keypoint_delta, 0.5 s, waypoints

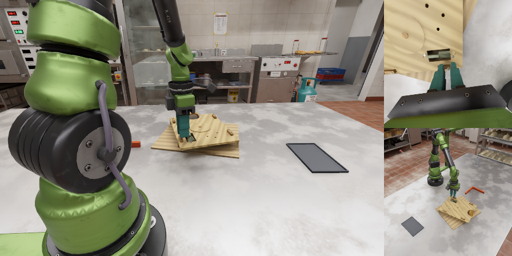R -31 244 493, 1 100 -1, 33 -1 -95, 17. Camera 314, -1 43 90, 100 1 0

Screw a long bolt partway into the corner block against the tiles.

R500500500
